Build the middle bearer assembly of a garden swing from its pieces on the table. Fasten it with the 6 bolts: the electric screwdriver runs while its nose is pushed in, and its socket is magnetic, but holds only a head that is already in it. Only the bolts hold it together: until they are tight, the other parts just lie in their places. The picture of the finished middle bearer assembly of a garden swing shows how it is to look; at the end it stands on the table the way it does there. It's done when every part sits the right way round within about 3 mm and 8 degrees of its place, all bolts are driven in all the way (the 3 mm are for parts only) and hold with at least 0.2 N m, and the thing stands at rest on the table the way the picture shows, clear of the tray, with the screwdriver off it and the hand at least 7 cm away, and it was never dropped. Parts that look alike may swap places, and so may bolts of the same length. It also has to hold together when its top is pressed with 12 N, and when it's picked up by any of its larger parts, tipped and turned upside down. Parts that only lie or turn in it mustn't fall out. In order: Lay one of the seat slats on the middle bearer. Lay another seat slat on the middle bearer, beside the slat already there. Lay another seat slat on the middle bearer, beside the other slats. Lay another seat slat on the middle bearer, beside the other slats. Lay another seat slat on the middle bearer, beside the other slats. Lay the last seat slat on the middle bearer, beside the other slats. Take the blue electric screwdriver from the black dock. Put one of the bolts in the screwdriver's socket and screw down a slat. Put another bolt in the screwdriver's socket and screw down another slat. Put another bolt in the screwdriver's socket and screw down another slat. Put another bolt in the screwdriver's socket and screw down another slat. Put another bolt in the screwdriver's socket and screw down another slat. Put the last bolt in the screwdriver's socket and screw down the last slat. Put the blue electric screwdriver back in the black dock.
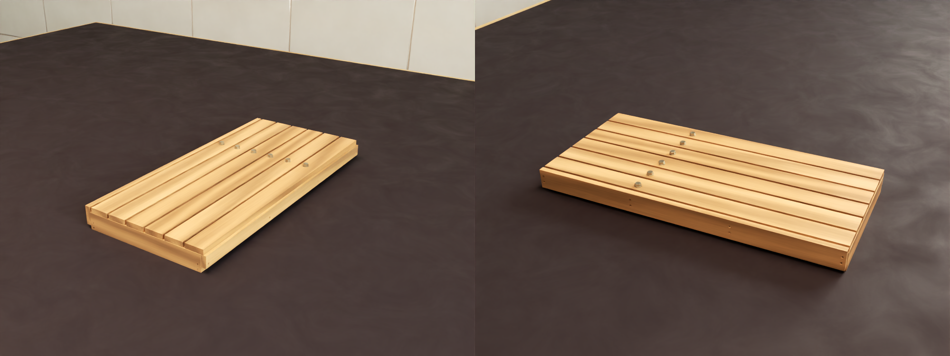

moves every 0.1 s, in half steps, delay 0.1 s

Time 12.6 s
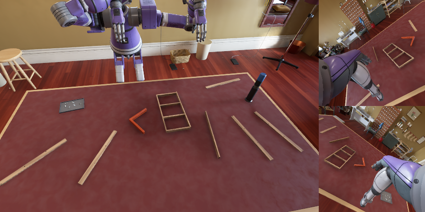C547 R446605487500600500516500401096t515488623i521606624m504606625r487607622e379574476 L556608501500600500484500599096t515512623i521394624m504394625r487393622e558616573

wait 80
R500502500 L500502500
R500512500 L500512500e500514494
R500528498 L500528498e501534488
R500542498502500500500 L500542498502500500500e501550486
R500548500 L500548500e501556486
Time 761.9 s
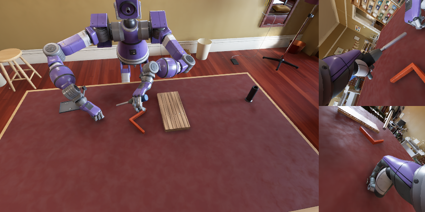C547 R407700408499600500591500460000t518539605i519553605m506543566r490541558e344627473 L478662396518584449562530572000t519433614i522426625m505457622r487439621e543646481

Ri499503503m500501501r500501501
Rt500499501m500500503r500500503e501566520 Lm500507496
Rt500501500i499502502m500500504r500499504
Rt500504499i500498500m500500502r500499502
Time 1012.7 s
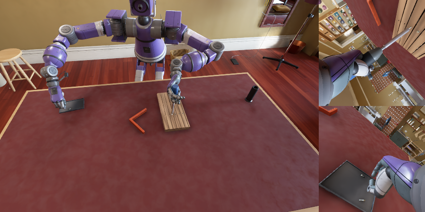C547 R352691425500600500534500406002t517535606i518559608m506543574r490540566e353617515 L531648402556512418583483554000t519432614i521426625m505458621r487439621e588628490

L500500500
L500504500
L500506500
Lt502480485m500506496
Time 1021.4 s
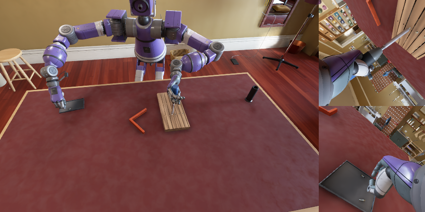C547 R352691425500600500534500406002t517535606i518559608m506543574r490540566e353617515 L531649402556511418583483554000t519432615i521427625m505458621r487439621e588628490

L500508500
L500508502
L500508502
L502510500
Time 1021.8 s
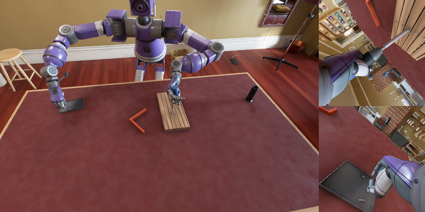C547 R352691425500600500534500406002t517535606i518559608m506543574r490540566e353617515 L531651403556511418583484554000t519432615i521426625m505458621r487439621e588629490

L502512498502500500500
hold
L500510500
hold
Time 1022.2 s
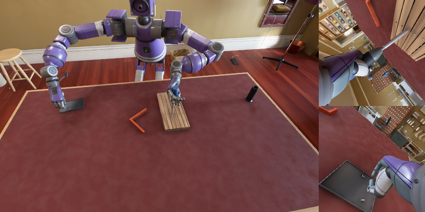C547 R352691425500600500534500406002t517535606i518559608m506543574r490540566e353617515 L531651402556512418583484554000t518432615i521426625m505458621r487439621e588629491

L500510502
hold
hold
L500510500
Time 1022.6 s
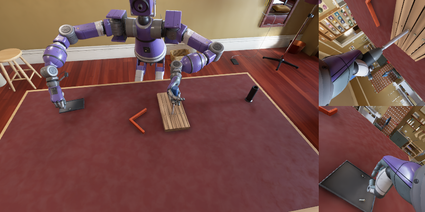C547 R352691425500600500534500406002t517535606i518559608m506543574r490540566e353617515 L531651402556512418583484554000t518432615i521426625m505458621r487439621e588629491

hold
L500510502t503480485
L500510502
hold
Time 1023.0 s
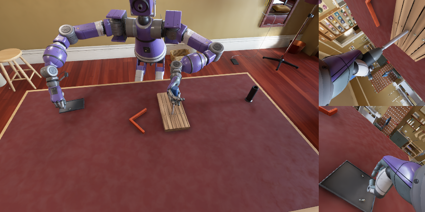C547 R352691425500600500534500406002t517535606i518559608m506543574r490540566e353617515 L531652402556512418583484554000t518432615i521426625m505458621r487439621e588629491

hold
L500510500
hold
L500510502
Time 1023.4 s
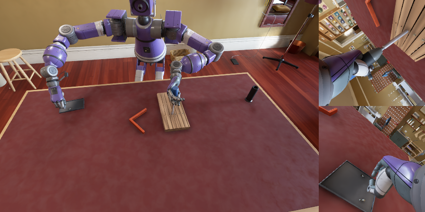C547 R352691425500600500534500406002t517535606i518559608m506543574r490540566e353617515 L531652402556512418583484554000t519432615i521426625m505458621r487439621e588629491

hold
L502510502
hold
hold
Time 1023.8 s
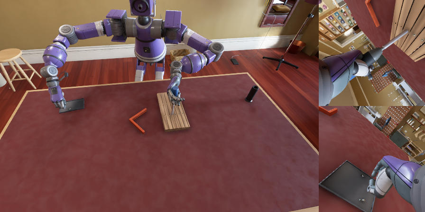C547 R352691425500600500534500406002t517535606i518559608m506543574r490540566e353617515 L531652402556512418583484554000t519432615i521426625m505458621r487439621e588630491

hold
hold
L498508500
hold
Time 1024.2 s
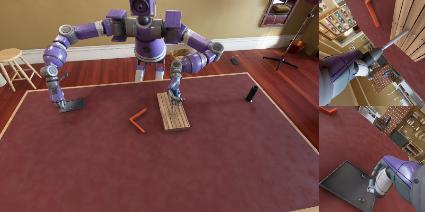C547 R352691425500600500534500406002t517535606i518559608m506543574r490540566e353617515 L531652402556512418583484554000t519432615i521426625m505458621r487439621e588630491

hold
L500510500
hold
hold
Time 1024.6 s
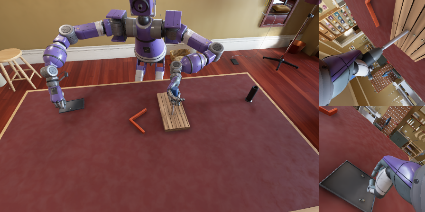C547 R352691425500600500534500406002t517535606i518559608m506543574r490540566e353617515 L531652402556512418583484554000t519432615i521426625m505458621r487439621e588630490

hold
hold
hold
hold
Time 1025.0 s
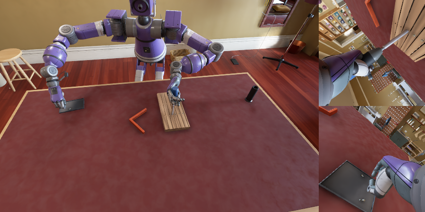C547 R352691425500600500534500406002t517535606i518559608m506543574r490540566e353617515 L531652402556512418583484554000t519432615i521426625m505458621r487439621e588630490

hold
hold
hold
hold
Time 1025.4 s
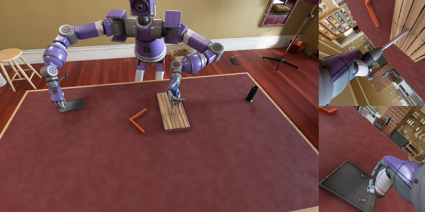C547 R352691425500600500534500406002t517535606i518559608m506543574r490540566e353617515 L531652402556512418583484554000t519432615i521426625m505458621r487439621e588630490

hold
hold
L500508502
L502510502
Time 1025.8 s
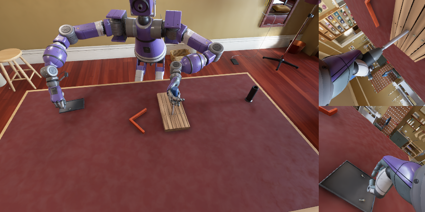C547 R352691425500600500534500406002t517535606i518559608m506543574r490540566e353617515 L531652402556512418583484554000t519432615i521426625m505458621r487439621e588630490

L500510502
hold
hold
hold
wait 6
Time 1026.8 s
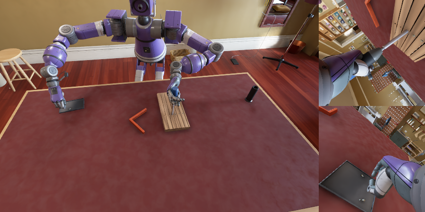C547 R352691425500600500534500406002t517535606i518559608m506543574r490540566e353617515 L530653402556512418583484554000t519432615i521426625m505458621r487439621e588630490

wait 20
Lt504480485
hold
hold
hold
hold
hold
hold
hold
hold
hold
hold
hold
hold
hold
hold
Lt503480485
hold
hold
hold
hold
hold
hold
hold
hold
hold
hold
hold
hold
hold
Li500510499
hold
hold
hold
hold
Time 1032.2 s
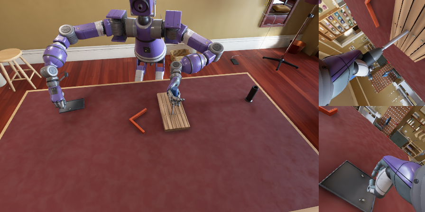C547 R352691425500600500534500406002t517535606i518559608m506543574r490540566e353617515 L530653402556512418583484554000t519432614i522426625m505458621r487439621e588630490

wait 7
Li500511498
hold
hold
R500498500 Li499510499
R500486500 L500502502
R504470500500498500500 L502496504500500502500
R518454505500490500500 L513498509495500508500i500511498
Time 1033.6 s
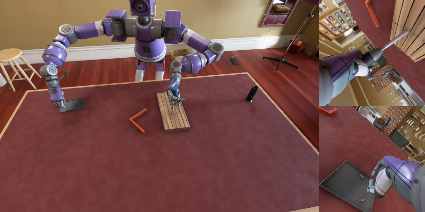C547 R352689425500600500534500406002t517535606i518559608m506543574r490540566e353616516 L531652403556512418583484554000t519432614i522426625m505458621r487439621e588630490

R533446510500482500500 L523502514489500517500
R551442512500474500500 L532504520486500523500
R561444513500470500500 L534508522484500525500i499510499
R555448514500470500500 L536510523484500525500
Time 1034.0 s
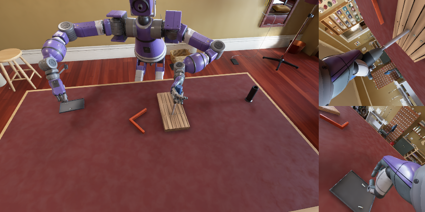C547 R361677427500600499548500413002t517535606i518559608m506543574r490540566e352613519 L536653406554512417584500555000t519432614i523427625m505458621r487439621e591629497

R545454513502472500500 L534510524486500525500
R533468510502480498500 L530510522486500523500i499511498
R523480506500488498500 L523504516488500521500
R510490503500494500500 L503490510497500516500
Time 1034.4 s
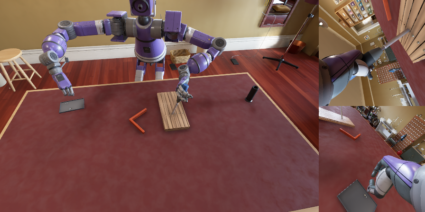C547 R370668430500600500563500422002t517535606i518559608m506543574r490540566e352611520 L543655411552512415582522553000t519432614i522426625m505458621r487439621e595628505

L480480503507500514500
L456482497517500517500e490500473
Re500494498 L437490495524498522500
L429494495526498526500
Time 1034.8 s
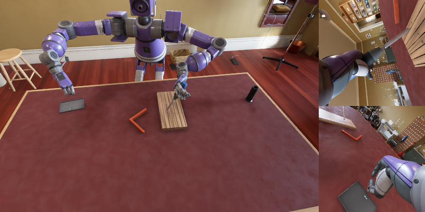C547 R371667430500600500564500424002t517535606i518559608m506543574r490540566e352611520 L537652411550524417579527555000t519432614i522427625m505458621r487439621e595627504

L427498495526498528500
L429500493526498528500
L429498491526498526500
L427500491528498526500
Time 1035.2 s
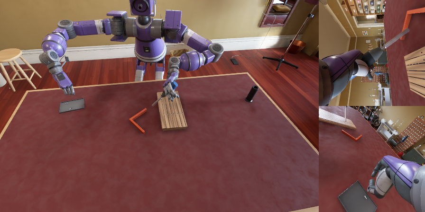C547 R371667430500600500564500423002t517535606i518559608m506543574r490540566e352610520 L521653410544550425571531563000t519432614i522427625m505458621r487439621e588631492

L429500493528498526500e456508443
L431500495526498526500
L436500497524498524500
L452498498519498519500t503480486
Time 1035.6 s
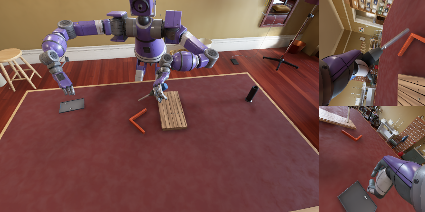C547 R371667430500600500564500423002t517535606i518559608m506543574r490540566e352610520 L505655409534571438565530570000t519432614i522427625m505458621r487439621e578634479

L470496496513498513500
hold
L498498500t503479485
Li499510498
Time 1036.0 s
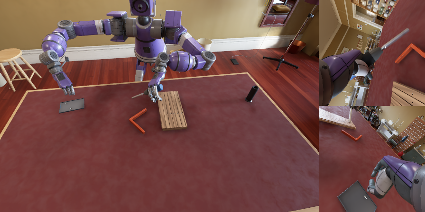C547 R371667430500600500564500423002t517535606i518559608m506543574r490540566e352610520 L499655408529578444561529573000t519433615i522427625m505458621r487439621e572635474

Lt503479484
hold
B500499500
Lt503480485 B500494500
B499487500
B499479500
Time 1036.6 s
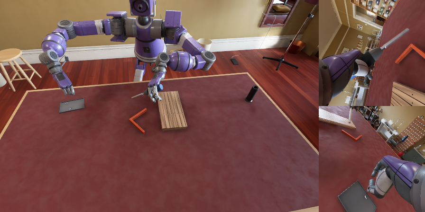C547 R370667430499600500564500423002t517535606i518559608m506543574r490540566e351610520 L499655408529578444562530573000t519432614i522426625m505458621r487439621e571635475

B499474500
B499471500
B498468499
B498467499
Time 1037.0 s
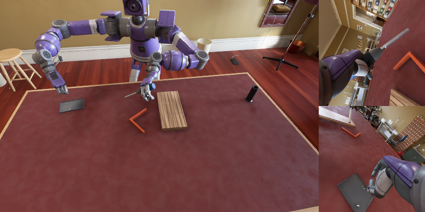C547 R359668432500600500564500423002t517535606i518559608m506543574r490540566e340610522 L488655410529578444562530573000t519432614i522426625m505458621r487439621e561635476

B499469500
B499472500
B499477500
B499483500
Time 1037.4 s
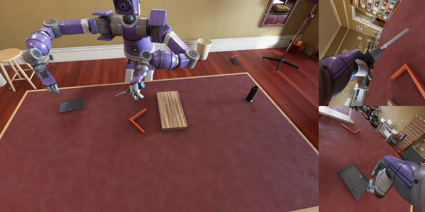C547 R345668434500600500564500423002t517535606i518559608m506543574r490540566e326610524 L474655412529577444562530573000t519432614i522426625m505458621r487439621e547635478

B499490500
hold
hold
hold
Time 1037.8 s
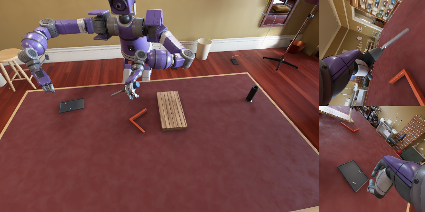C547 R340668435500600500564500423002t517535606i518559608m506543574r490540566e321610525 L468655413529577444562530573000t519432614i522426625m505458621r487439621e542635479

hold
hold
hold
hold
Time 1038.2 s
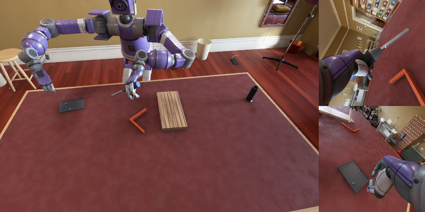C547 R341667435500600500564500423002t517535606i518559608m506543574r490540566e321610525 L469655413529578444562530573000t519432615i522426625m505458621r487439621e542635479

Lt503480486
hold
Lt503480485
hold
R500508500 L500504500i500510499
R500522500 L500514502
R500542500 L498520502
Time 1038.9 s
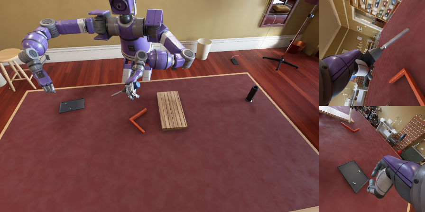C547 R340669435500600500564500423002t517535606i518559608m506543574r490540566e321611525 L469656413529578444562530573000t519432614i522426625m505458621r487439621e542635479

R502562500 L498522500
R502570500 L498516498
R500574500
R498562502
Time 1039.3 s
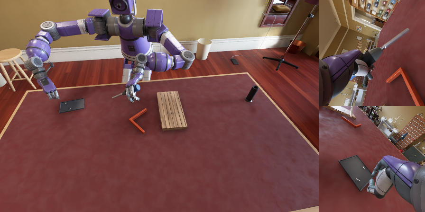C547 R341683435500600500564500423002t517535606i518559608m506543574r490540566e322614523 L469660413529578444562530573000t519432614i522426625m505458621r487439621e542638480

R498542502
R498524502 L500498502
hold
R500502500
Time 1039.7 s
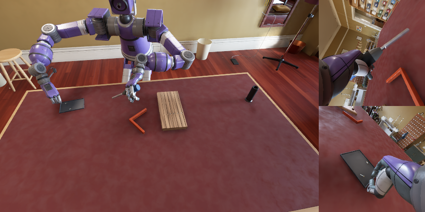C547 R340691435500600500564500423002t517535606i518559608m506543574r490540566e323618521 L469660413529578444562530573000t519432614i522426625m505458621r487439621e542638480

hold
hold
hold
hold
hold
hold
hold
hold
hold
Li499511498
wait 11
Lt502480486
hold
hold
Lt503479485i500510499
hold
hold
Lt503479484i499510498
hold
hold
Lt503480485
hold
hold
hold
hold
hold
hold
hold
hold
hold
hold
R504502502500502500500
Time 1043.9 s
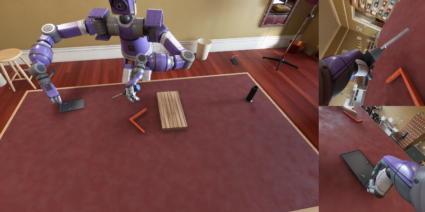C547 R340691435500600500564500423002t517535606i518559608m506543574r490540566e323618521 L469660413529578444562530573000t519432614i522426625m505458621r487439621e542638480

R514508505500504500500
R523514506500504502500e498494502
R525520506500506502500
R520520504
